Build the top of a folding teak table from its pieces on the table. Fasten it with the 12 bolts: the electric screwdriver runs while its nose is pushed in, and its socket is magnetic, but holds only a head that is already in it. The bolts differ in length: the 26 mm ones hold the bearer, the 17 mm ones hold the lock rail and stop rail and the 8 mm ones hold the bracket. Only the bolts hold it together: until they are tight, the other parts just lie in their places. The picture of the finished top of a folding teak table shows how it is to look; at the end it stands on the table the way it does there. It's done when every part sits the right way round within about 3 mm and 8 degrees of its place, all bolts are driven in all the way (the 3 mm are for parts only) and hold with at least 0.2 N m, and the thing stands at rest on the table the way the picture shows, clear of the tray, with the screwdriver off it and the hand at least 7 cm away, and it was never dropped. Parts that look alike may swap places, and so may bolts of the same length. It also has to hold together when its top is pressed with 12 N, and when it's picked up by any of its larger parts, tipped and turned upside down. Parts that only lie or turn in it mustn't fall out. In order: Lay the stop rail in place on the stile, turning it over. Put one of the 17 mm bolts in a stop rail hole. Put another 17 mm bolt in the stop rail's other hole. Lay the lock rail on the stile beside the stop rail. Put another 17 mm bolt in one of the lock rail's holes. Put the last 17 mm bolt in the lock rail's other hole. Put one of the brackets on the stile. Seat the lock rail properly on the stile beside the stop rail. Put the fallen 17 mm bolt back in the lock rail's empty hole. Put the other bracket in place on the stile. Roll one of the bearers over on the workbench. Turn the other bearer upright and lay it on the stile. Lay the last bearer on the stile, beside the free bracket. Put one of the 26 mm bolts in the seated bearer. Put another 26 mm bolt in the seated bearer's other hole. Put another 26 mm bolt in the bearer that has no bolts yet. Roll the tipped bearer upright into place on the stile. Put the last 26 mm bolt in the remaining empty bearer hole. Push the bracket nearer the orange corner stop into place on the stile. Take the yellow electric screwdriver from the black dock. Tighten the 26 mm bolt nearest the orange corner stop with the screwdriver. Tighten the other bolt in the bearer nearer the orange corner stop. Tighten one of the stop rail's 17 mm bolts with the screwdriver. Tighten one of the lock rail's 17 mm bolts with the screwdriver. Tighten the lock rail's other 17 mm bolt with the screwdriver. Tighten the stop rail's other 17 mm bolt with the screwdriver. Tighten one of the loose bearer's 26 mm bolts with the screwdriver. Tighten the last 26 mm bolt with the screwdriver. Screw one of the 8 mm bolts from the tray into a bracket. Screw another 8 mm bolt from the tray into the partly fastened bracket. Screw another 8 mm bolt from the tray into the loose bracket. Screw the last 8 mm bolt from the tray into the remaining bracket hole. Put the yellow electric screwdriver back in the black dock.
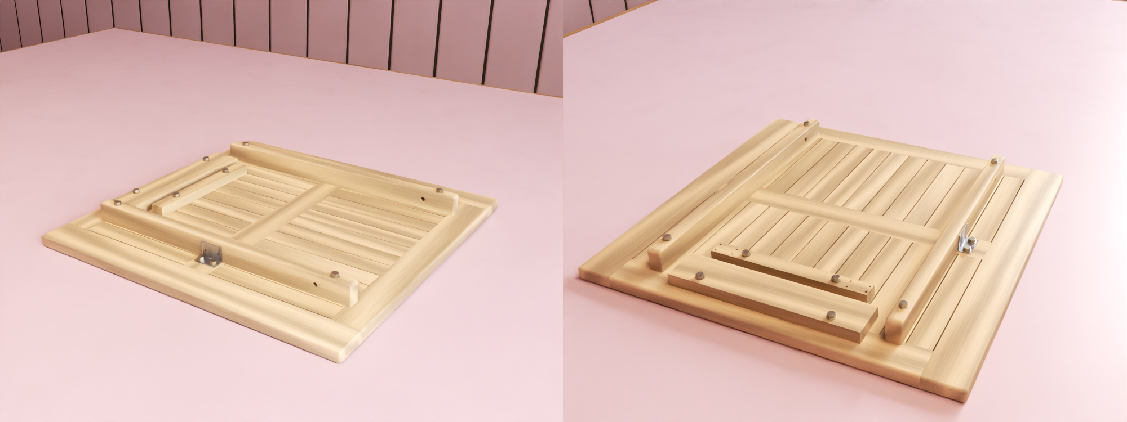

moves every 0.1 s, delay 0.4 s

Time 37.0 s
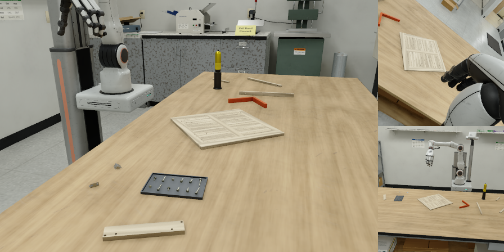C520 R405516536500600500595500469136t521485675i530648677m506649678r482650673l460647646e405462638

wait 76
B500497500
B500489500
R500500500 B501478500
B502466500
B502456501
B502449501
B503444501
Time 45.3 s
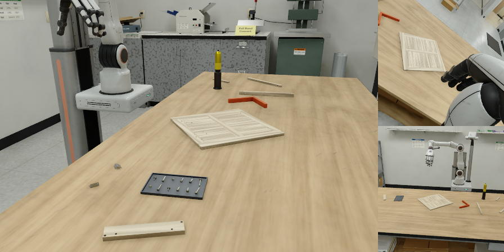C520 R404516534500600500595500469136t521485675i530648677m506649678r482650673l460647646e404462636

B503439501
R501500499 B503435501
B503433500
B503436500
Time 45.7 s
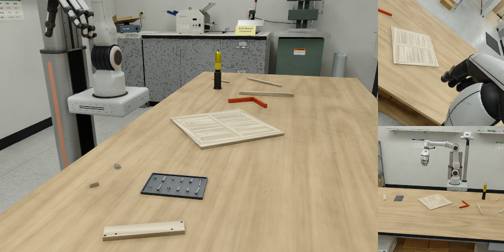C520 R400516520500600500595500470136t521485675i530648677m506649678r482650673l460647646e399462619

B502440501
B502445501
B502452501
B502460501
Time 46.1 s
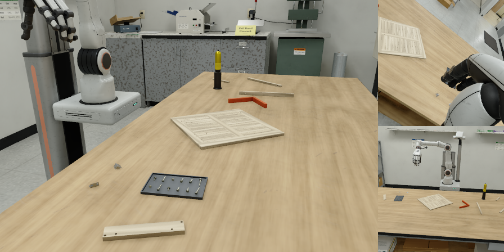C520 R393516489500600500595500470136t521485675i530648677m506649678r482650673l460647646e392462592

B501470500
B501481500
B501492500
hold
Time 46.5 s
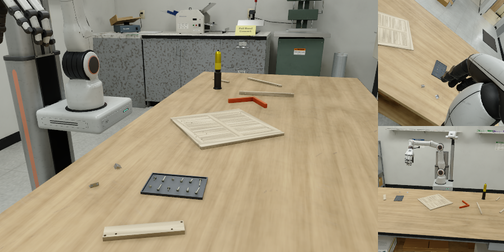C520 R387516468500600501595500470136t521485675i530648677m506649678r482650673l460647646e386462568

hold
hold
hold
hold
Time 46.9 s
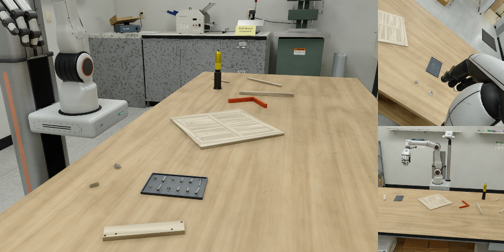C520 R384516457500600501595500470136t521485675i530648677m506649678r482650673l460647646e384462559

hold
hold
hold
hold
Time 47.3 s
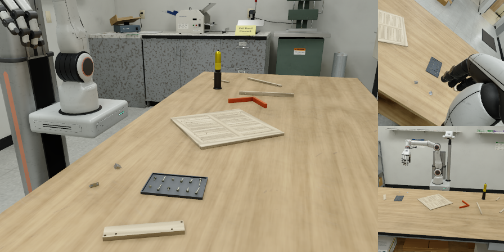C520 R384516457500600500595500470136t521485675i530648677m506649678r482650673l460647646e384462559

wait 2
Rm500498500
Ri497500500m500479499r500489502l500498501
Ri494500500m500442482r500447494l502472509
Ri493500499m502423449r502412457l508428497
Ri494500499m503438433r503424428l510412459
Rm503471448r502463436l506442434
Ri499500500m501493476r501493467l502480446
Rm500499493l500500475
Rm500500498r501500497l501500497
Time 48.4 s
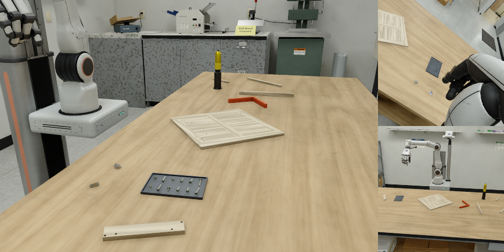C520 R384516457500600500595500470113t521484675i524648677m506590658r483594664l463614655e384462559

Rr501500497l501500497
Rt500501500i500495501r500501494l501501497
R503502498500501500500t500506502i500487502r500501495
R507505495500503500500t500512501i500482501
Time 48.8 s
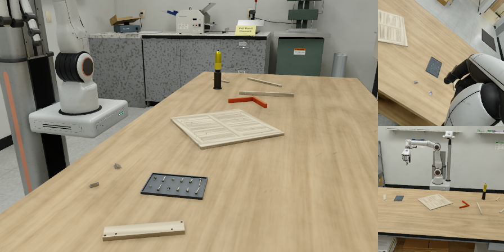C520 R384516457500600500595500470100t521484675i521648676m508562607r485556600l469555589e384462559

R513510490500505500500t500515501i500485501
R519515484499507500500t500512500i500488500
R525521478499509500500t500510500i500488500
R529524474499511500500t500512500i500488500
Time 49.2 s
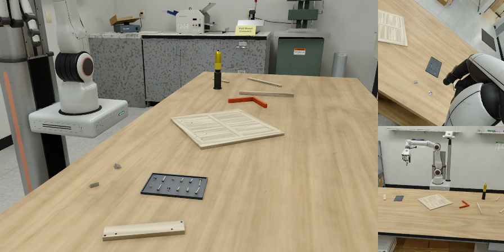C520 R384516457500600500595500470097t522485675i522645677m509562606r486556596l470555586e384462559

R531525473498513499500t500512500i500488496
R532525472497513499500t500511500i500488488
R531524472497513499500t500510499i501488481
R532525472497513499500t500510495i502490483
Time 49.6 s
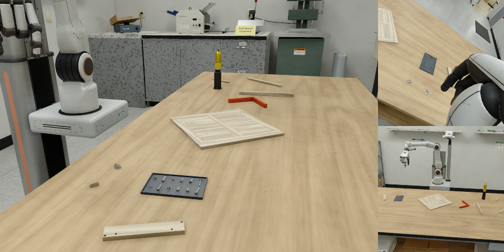C520 R392523449500600501592501460069t522502677i522623678m509562606r486557594l470556585e384462557

R532525472497512499500t500510489i501496491
R532526473497512500500t501510483i501497497
R532526473497513500500
R532525473497513499500t500504490
